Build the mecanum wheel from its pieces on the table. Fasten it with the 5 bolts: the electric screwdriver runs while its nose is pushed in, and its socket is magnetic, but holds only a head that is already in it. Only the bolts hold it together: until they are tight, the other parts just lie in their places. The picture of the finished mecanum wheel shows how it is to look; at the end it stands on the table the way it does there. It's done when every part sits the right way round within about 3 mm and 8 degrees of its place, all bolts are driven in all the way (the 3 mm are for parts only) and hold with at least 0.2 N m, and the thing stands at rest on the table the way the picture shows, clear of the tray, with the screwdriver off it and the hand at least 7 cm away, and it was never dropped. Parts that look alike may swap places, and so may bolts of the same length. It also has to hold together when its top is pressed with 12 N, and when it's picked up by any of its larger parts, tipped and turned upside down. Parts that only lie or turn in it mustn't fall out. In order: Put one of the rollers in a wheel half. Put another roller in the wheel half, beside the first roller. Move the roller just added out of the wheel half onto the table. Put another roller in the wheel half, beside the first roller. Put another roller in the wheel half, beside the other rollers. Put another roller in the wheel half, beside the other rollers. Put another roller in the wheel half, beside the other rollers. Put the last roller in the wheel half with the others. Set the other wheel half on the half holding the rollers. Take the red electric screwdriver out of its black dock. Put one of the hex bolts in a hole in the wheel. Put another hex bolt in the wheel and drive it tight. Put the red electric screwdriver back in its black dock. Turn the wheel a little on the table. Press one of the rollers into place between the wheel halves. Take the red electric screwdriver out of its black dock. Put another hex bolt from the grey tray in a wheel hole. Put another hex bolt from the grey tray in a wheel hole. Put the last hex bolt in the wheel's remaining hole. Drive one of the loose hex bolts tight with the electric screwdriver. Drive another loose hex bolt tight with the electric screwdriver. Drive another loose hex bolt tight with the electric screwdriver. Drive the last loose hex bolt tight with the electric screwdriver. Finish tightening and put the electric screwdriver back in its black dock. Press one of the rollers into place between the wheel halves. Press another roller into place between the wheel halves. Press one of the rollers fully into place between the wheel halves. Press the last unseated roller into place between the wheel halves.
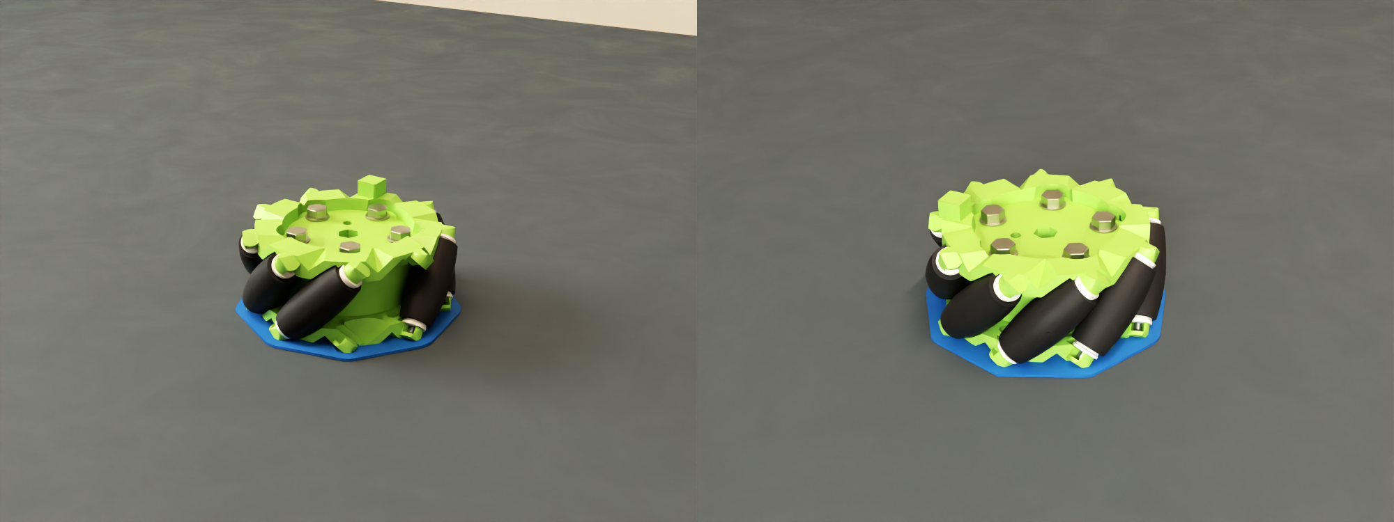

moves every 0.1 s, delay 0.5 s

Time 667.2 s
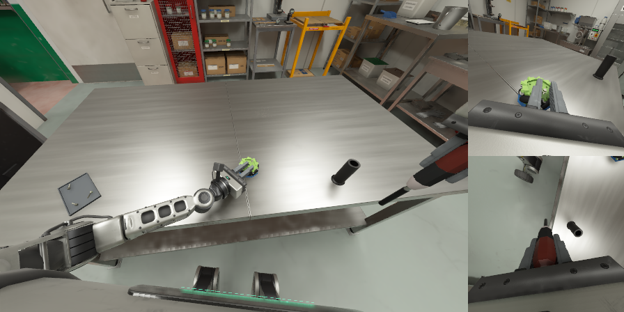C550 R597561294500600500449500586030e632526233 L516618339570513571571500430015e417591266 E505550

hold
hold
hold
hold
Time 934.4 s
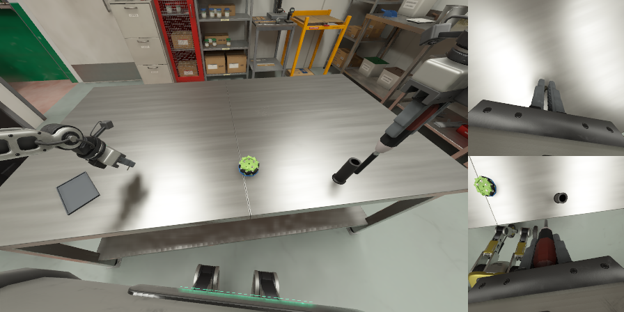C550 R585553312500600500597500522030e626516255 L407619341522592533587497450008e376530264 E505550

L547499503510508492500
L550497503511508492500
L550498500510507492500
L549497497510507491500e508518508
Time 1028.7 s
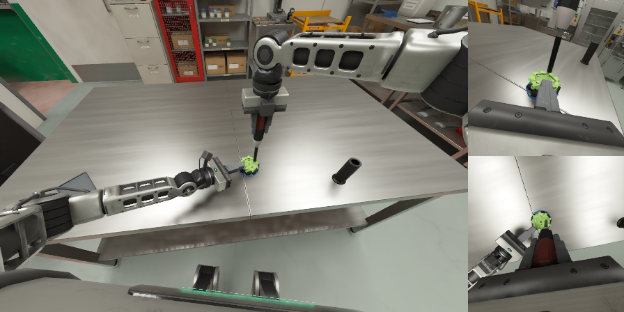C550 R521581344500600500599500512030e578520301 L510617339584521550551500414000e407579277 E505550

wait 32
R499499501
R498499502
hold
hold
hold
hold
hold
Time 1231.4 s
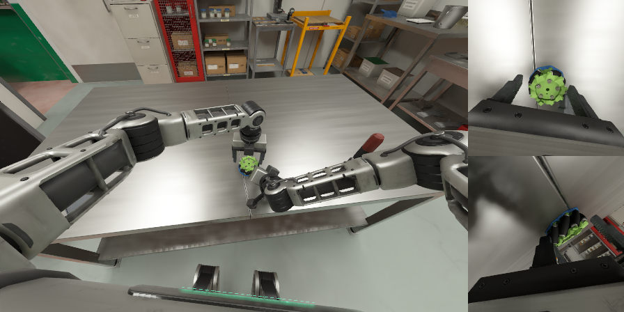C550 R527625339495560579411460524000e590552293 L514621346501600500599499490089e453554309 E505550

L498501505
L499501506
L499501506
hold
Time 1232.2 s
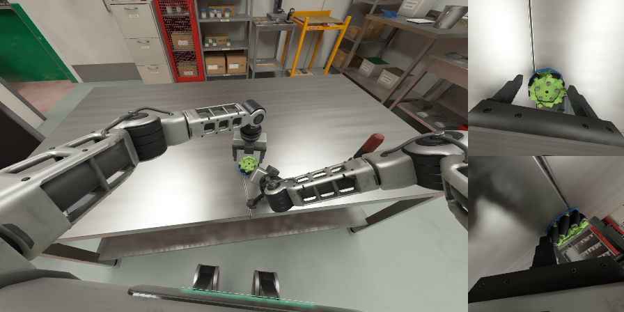C550 R527625339495560579411460524000e590552293 L515621348501600500599499490089e455554309 E505550

hold
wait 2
L500500502
L501499504
L503499503
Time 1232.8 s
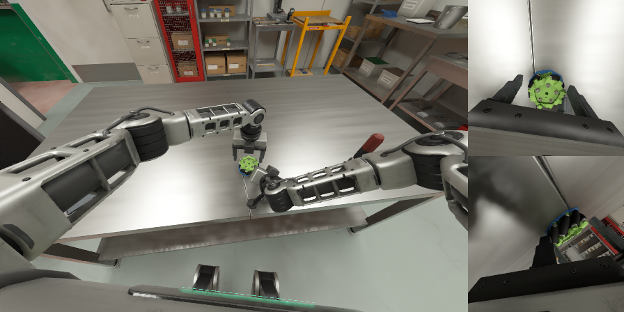C550 R527625339495560579411460524000e590552293 L515621348501600500599499490088e455554309 E505550

L506500500
L506500499
hold
hold
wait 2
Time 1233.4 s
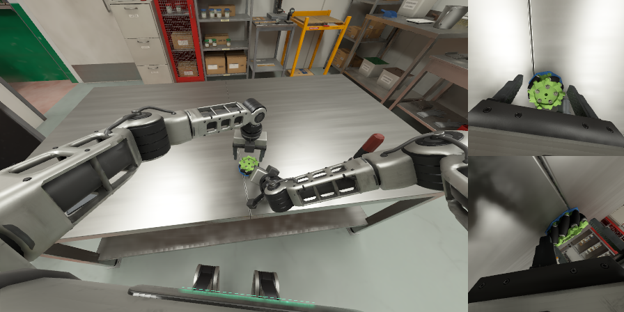C550 R527625339495560579411461524000e590552293 L515621349500600500599500490088e457553309 E505550

hold
hold
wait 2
R500499500
hold
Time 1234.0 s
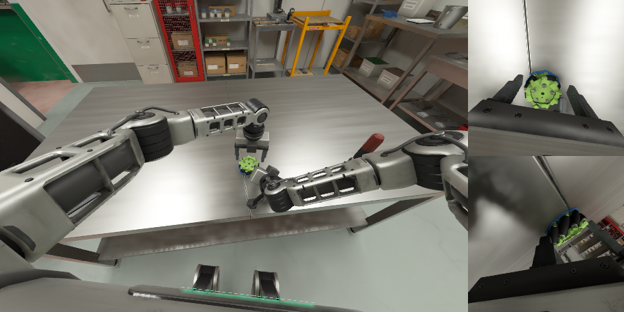C550 R527625339495560579411460524000e590552293 L517621349500600500599500490088e458553308 E505550

R501498499
R501498498
R501498498
R502498497
R503498497
R502498498
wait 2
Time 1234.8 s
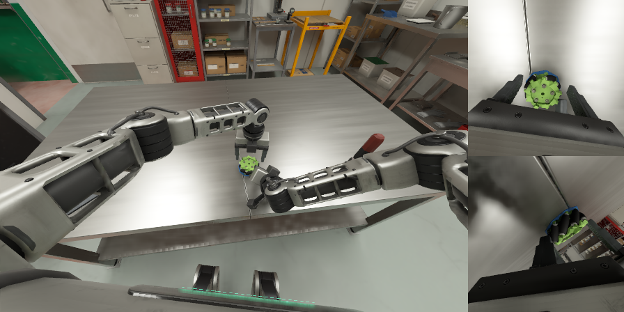C550 R527624338495560580411461524000e590551293 L517621349500600500599500490088e458553308 E505550

hold
hold
hold
hold
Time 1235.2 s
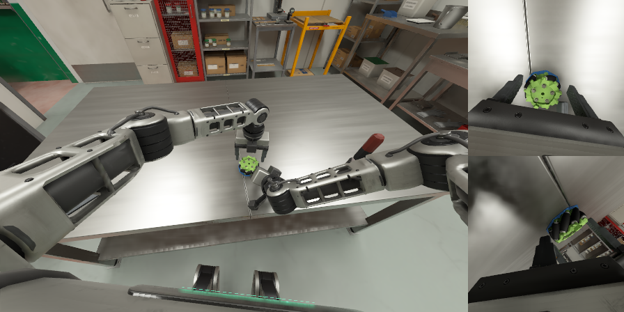C550 R528623337495560580411461524000e591551293 L517621349500600500599500490088e458553308 E505550

hold
L500500500500498501500
L500500498500494502500
L500501495500487504500
L500501492499479506500
L500500490499474508500
L499499489499473509500
L500500490498477508500
L499500493498483505500
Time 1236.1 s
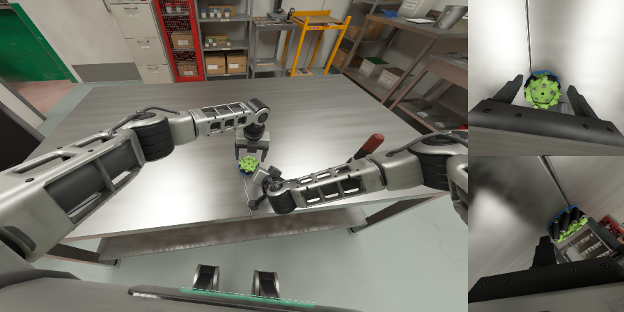C550 R528623337495560580411461524000e591551293 L517621348499600500600501494088e459553308 E505550

L500500496499491503500
L500500499500497501500
L500500500
L499500500500500500500
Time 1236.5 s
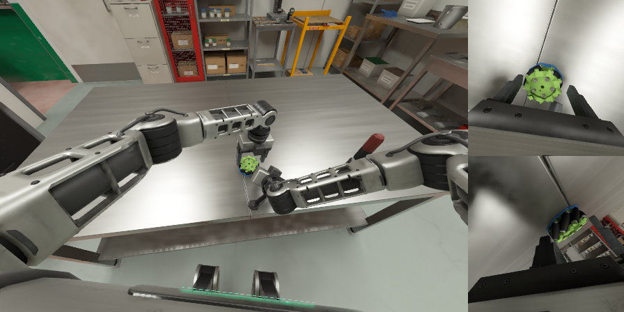C550 R528623337495560580411461524000e591551293 L517621344489599496595512528088e464553307 E505550

hold
L500500500
hold
hold
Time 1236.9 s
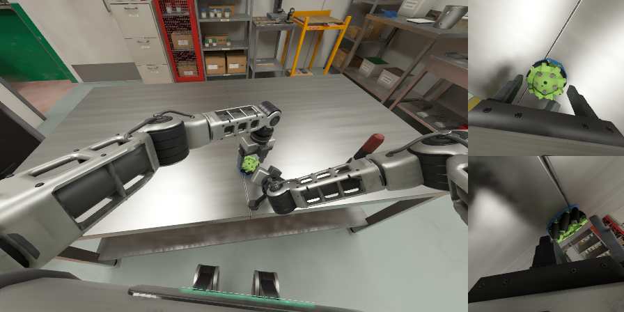C550 R528623337495560580411461524000e591551293 L517621342484598492589517543088e467554306 E505550

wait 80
R500501501
R499502502
R497502502
R497502502
R498502502
R499501502
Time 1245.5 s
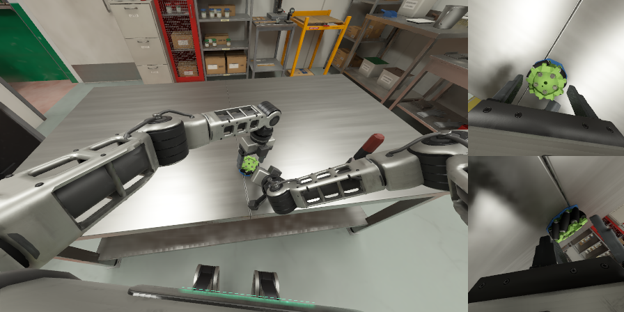C550 R528623337495560580411461524000e591551293 L516621342484598492589517543088e467554306 E505550

R500501502
R500501502
R500501501
R500501501
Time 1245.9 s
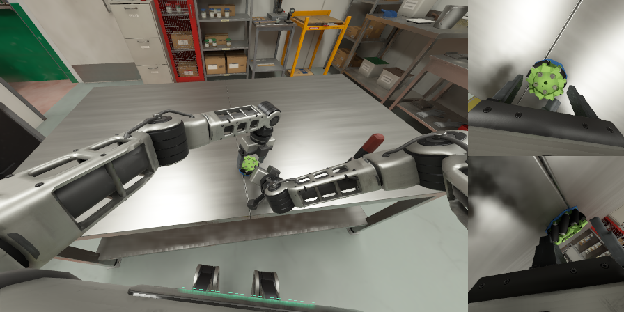C550 R527624338495560580411461524000e590551293 L516621342484598492589517543088e467554306 E505550

hold
R500501501
hold
hold
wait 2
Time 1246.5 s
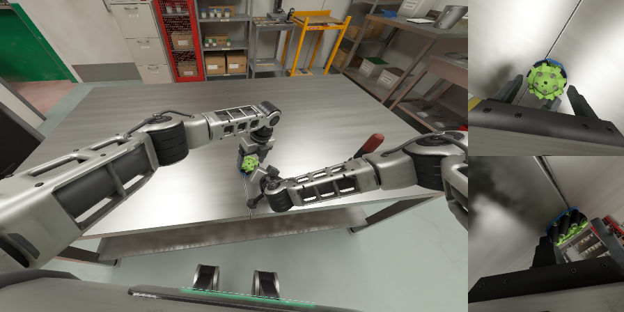C550 R527624339495560580411461524000e590552293 L516621342484598492589517543088e467554306 E505550

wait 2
L499500500
L498500499
L498500499
L498500498500502500500
L499500498500503500500
L498500499500503500500
L498500499500503500500
L498500499500504500500
L499500499499504500500
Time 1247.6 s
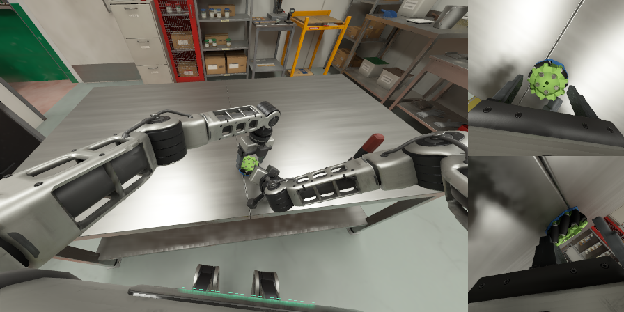C550 R527624339495560580411460524000e590552293 L516621342484598493589517542088e465554307 E505550

L499500498499503500500
L498500497500503500500
L497500498500504501500
L496500498499504501500e498496501
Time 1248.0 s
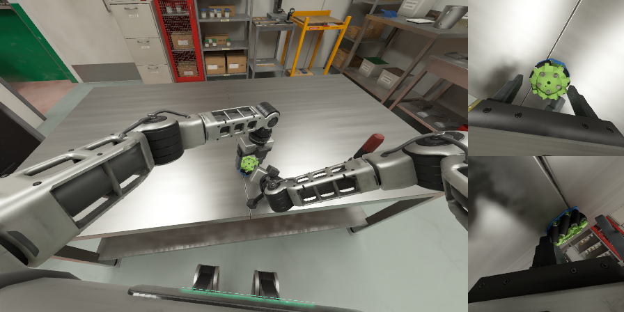C550 R527624339495560580411460524000e590552293 L515621341484599494591517538088e464554307 E505550

L496500497499504501500
L496499497499504501500
L495499496499504501500
L495499496499503501500
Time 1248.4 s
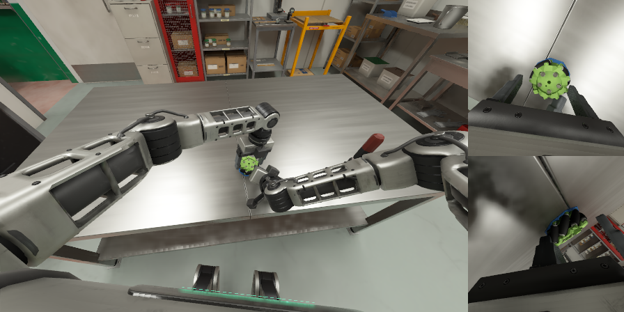C550 R527624339495560580411460524000e590552293 L515621341485599495593516534089e463554307 E505550

L495498496498503501500
L496499497
L497499498
L497499498499500502500
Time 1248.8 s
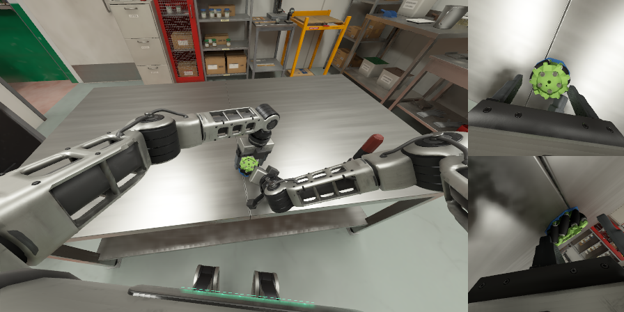C550 R526625339494560580411460524000e589552293 L515621341484599496594516529090e462554307 E505550

hold
hold
hold
hold
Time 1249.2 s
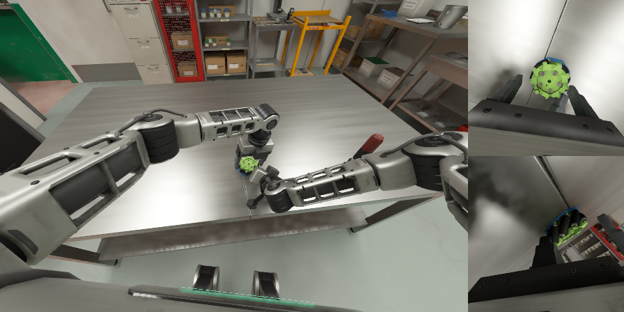C550 R526625339494560580411460524000e590552293 L515621341485599496595516527090e461554307 E505550

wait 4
R500501502
R501501503
R501500504
R502499504 L497500498
R501498505
R500498506
R501499507
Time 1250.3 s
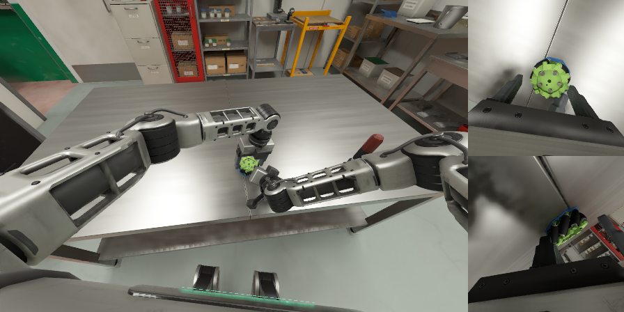C550 R526625339494560579411460524000e590552293 L515621341484599496595516527090e462553307 E505550

R502499507
R502499508
R501500509
R502501509
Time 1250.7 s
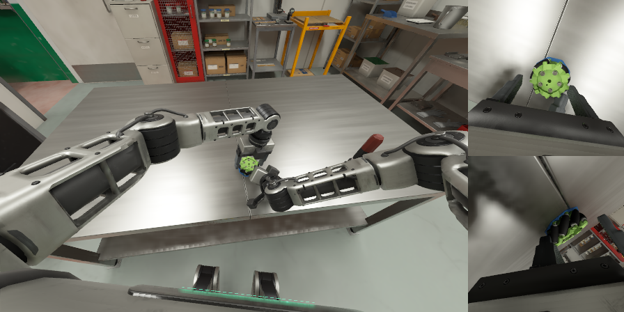C550 R527625339494561579411461524000e590552293 L515621341484599496595516527089e462553307 E505550

hold
R502501507
R502501505
R501501504
R501501504
hold
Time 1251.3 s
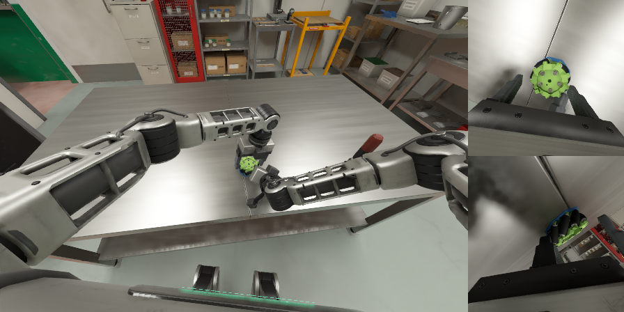C550 R526625339494561579411460524000e590552293 L515621341484599497595516527090e462553308 E505550

hold
hold
hold
hold
hold
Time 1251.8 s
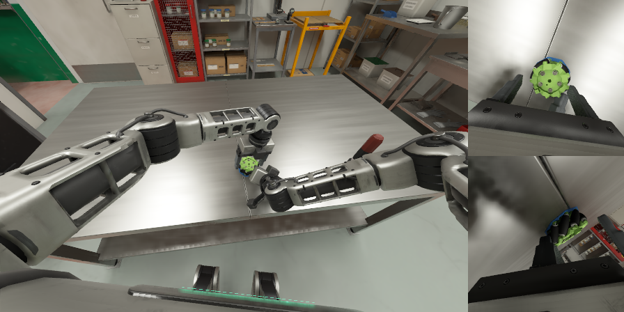C550 R527625339494561579411460524000e590552293 L515621341484599496595516527089e462553308 E505550

hold
hold
hold
hold
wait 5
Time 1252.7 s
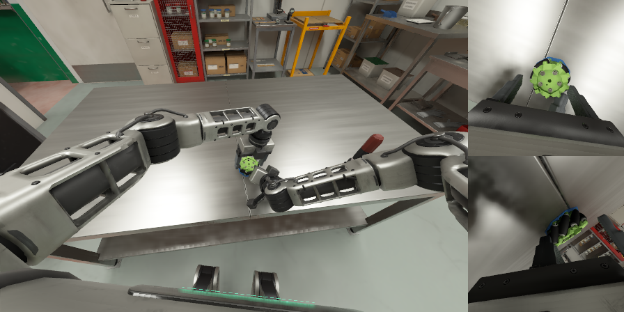C550 R527625339494561579411460524000e590552293 L515621341484599496595516527089e462553308 E505550

hold
hold
hold
hold
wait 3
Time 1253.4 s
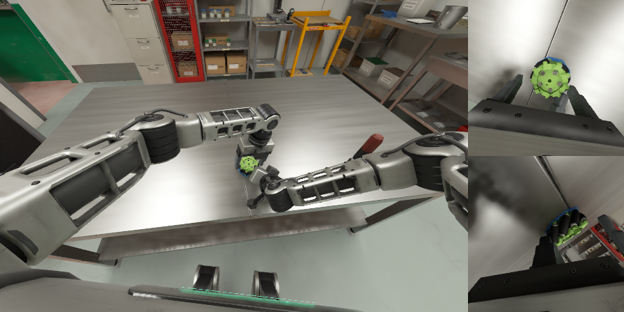C550 R527625339494561579411460524000e590552293 L515621341484599496595516527089e462553308 E505550

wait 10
R501501504
hold
hold
R502500504
R502499505
hold
R501499506
R502499507
R503499507
R502500508
R502501509
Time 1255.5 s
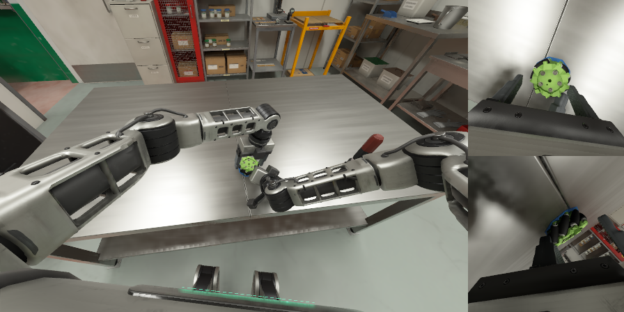C550 R527625339494561579411460524000e590552293 L515621341484599496595516527089e462553308 E505550

R502501509
hold
R502501507
R502501505
R502501504
R501501503
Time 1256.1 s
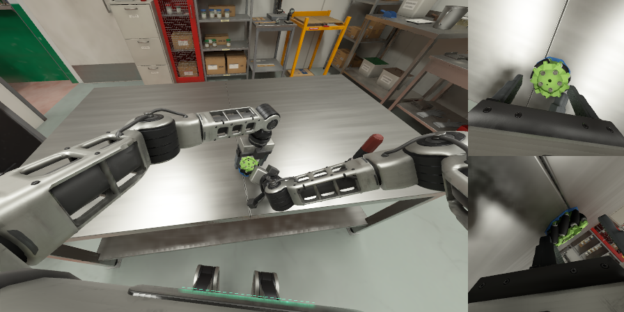C550 R526625339494561579411460524000e590552293 L515621341484599497595516527089e462553308 E505550

hold
hold
hold
hold
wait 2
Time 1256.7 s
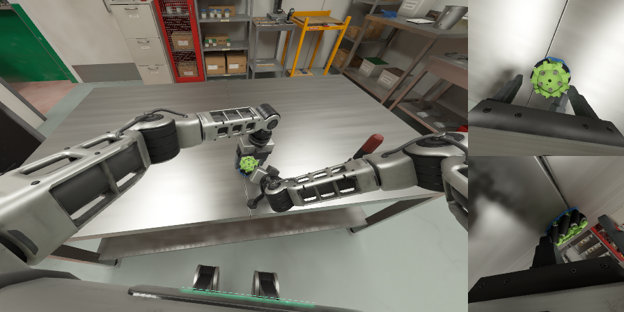C550 R527625339494561579411460524000e590552293 L515621341484599496595516527089e462553308 E505550

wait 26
L498501500
L499501501499499501500
hold
L499502502
L500502503
hold
L502501501
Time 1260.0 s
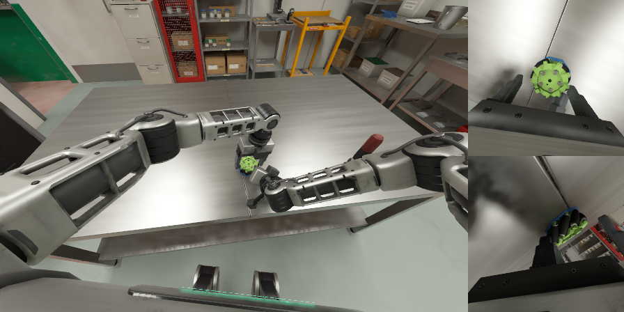C550 R527625339494561579411460524000e590552293 L515621341484599496595516527089e462553308 E505550

R499501503 L503500501
R498502504 L503500501
L503500501
hold
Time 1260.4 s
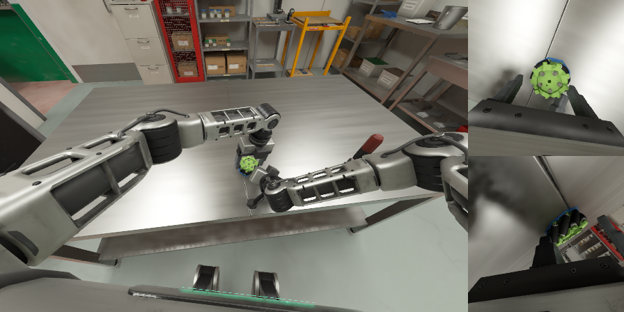C550 R527625339494561579411460524000e590552293 L515621341484599495595517527088e463553307 E505550

R500502504 L501500501
hold
R499502503
hold
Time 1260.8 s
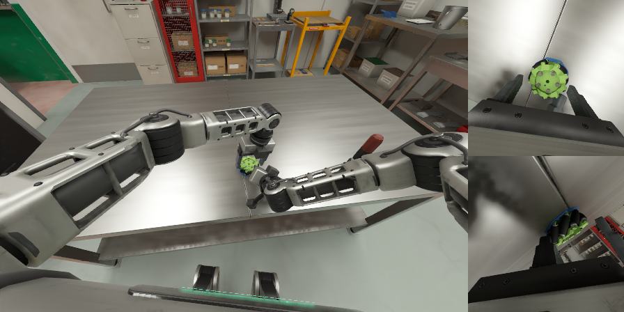C550 R527625339495561579411461524000e590552293 L516621342483598495595517527088e465553307 E505550

R501503504
hold
R499503503
R499502503
R500501503
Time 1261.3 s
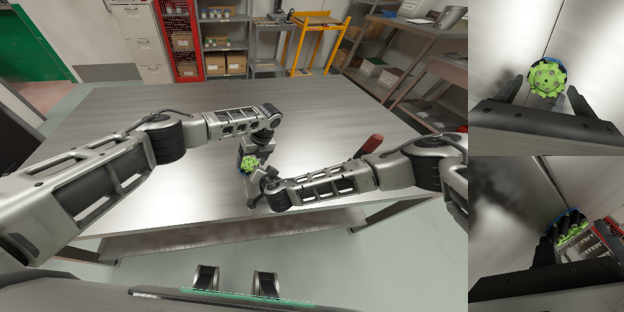C550 R526625339495560580411461524000e590552293 L516621342483599495595517527088e466553307 E505550

R501501503
hold
hold
hold
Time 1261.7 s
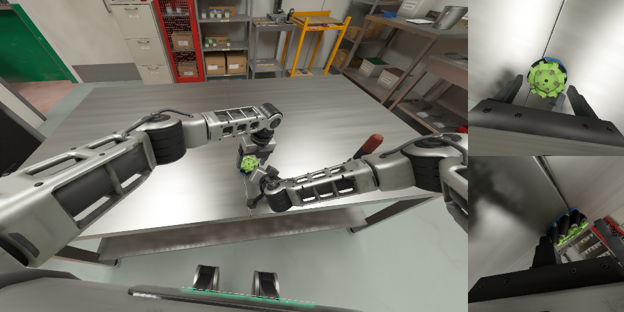C550 R527625339495560580411460524000e590553293 L516621342483599495595517527088e466553307 E505550

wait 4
R501501503
R501500502
hold
R501500501
R501499501
hold
R501499500
R501498498
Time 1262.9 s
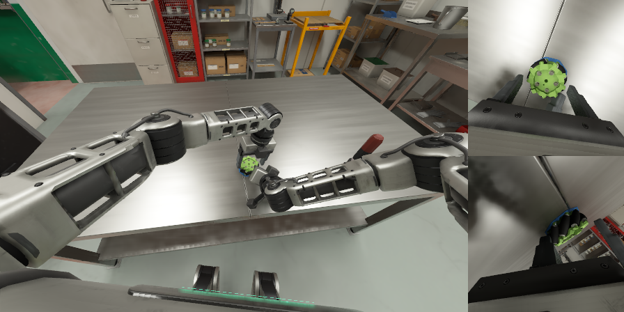C550 R527625339494561579411460524000e590552293 L516621342483599495595517527088e466553307 E505550

R501497495e501497501
R502497494
R503495493
R505493493
R506491490
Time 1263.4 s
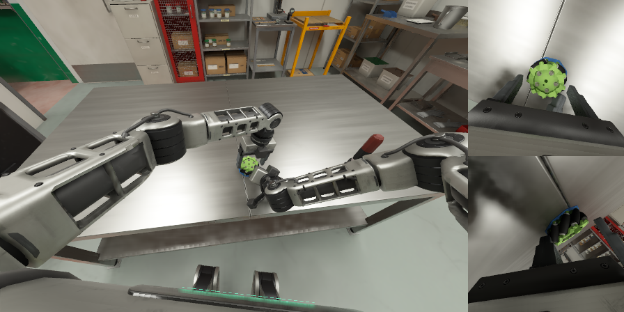C550 R527625339495560580411461524000e590552293 L516621342483599495595517527088e466553307 E505550

R506490487
R506488486
R506487485
R505490489
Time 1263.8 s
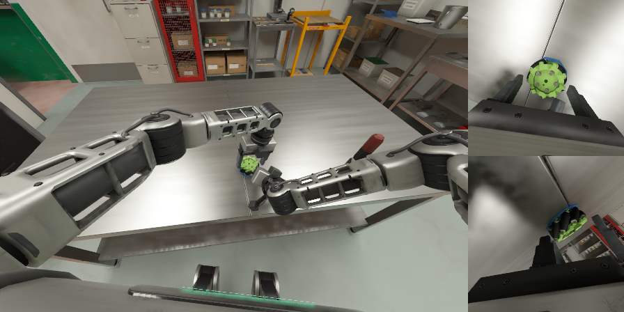C550 R528622336495560580411461524000e592550292 L516621342483599495595517527088e466553307 E505550

hold
hold
hold
hold
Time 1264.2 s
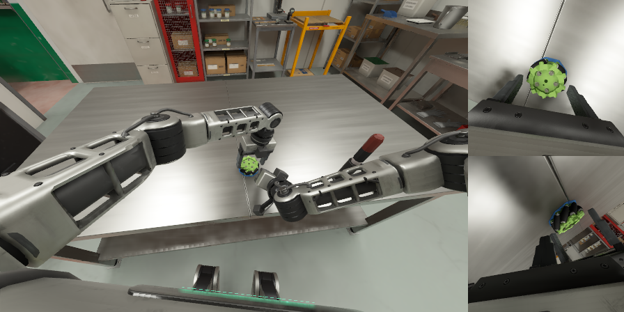C550 R531618331495560580411461524000e595549291 L516621342483599495595517527088e466553307 E505550

hold
hold
hold
hold
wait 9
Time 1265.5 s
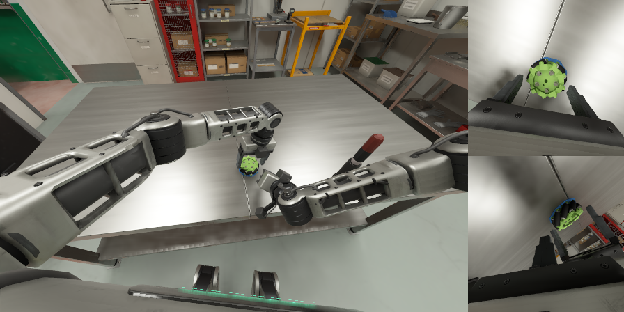C550 R532616329495560580411461524000e597548290 L516621342483599495595517527088e466553307 E505550

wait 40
Le501492502
Le502485504
Le503482505
Le504482505
Le505482504
Le506482502
Le507483501
Le508483501
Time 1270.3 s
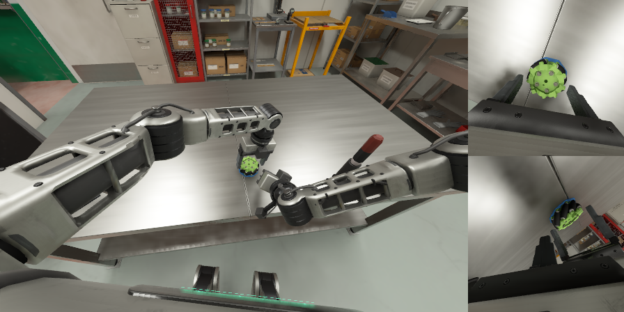C550 R532617329495560580411461524000e597548290 L516622342483598495595517527088e466549308 E505550

Le509484500
hold
hold
hold
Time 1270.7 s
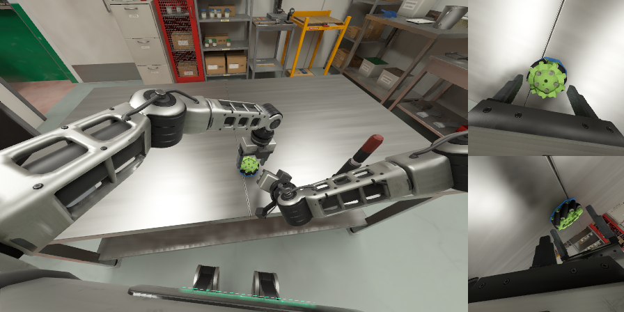C550 R532617329495560580411461524000e597548290 L516622342483598495595517527088e468543309 E505550

hold
hold
hold
hold
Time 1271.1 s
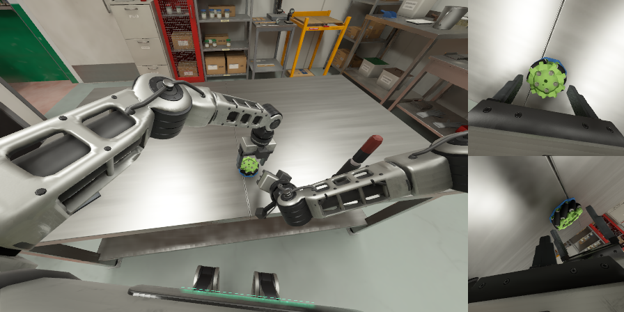C550 R532617329495560580411461524000e597548290 L516622342483599495595517527088e471537309 E505550

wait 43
R500498500
R501494500
R503488501499500500500
R507481501497499500514
R514476501494499499507
R521473501490498498507
R528472501487498498500
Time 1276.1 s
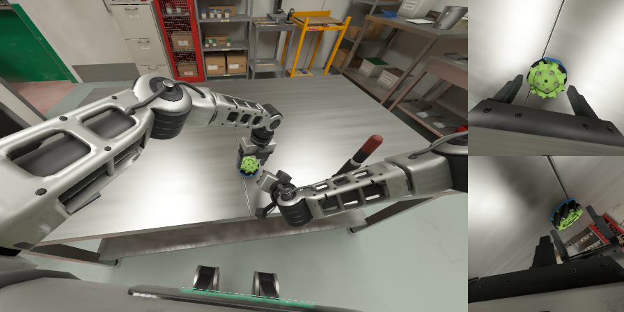C550 R532617329495560580411461524000e597548290 L516622342483599495595517527088e471537309 E505550

R534471501484497497505
R537470500482497497500
R536470500482497497505
R536470500482497498500 L500498500
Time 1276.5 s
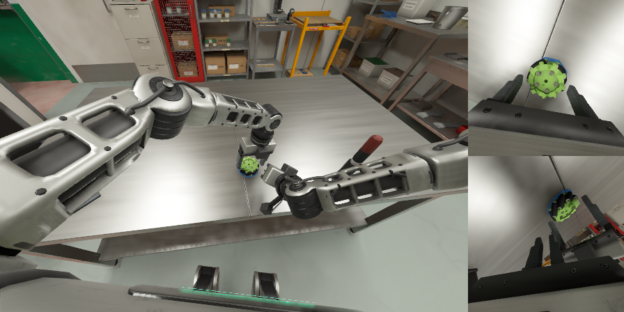C550 R535609329495564577411462525014e602541288 L516622342483599495595517527088e471537309 E505550

R536469501482497497505 L500494500500500500497
R536469501482497497500 L499489499501502501500
R537470500482497497505 L498485498502505501489
R538471499482496497500 L497485496505511502500
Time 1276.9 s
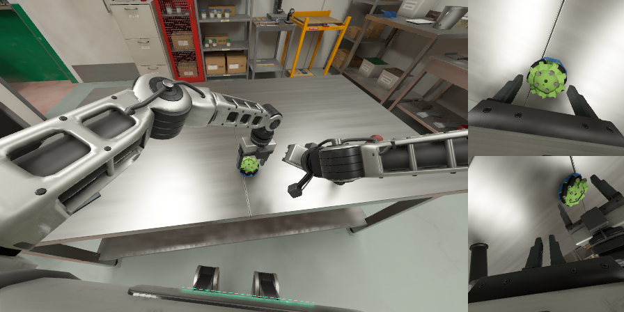C550 R549597329495580560408472529014e614523278 L516622342483599495595517527088e471537309 E505550

R538470498481496497504 L496489493509518504486
R535471499482497497500 L495494489514524505500
R531474500485497497500 L494498487517529505485e489484503
R523480500489497498500 L495500487518532504500
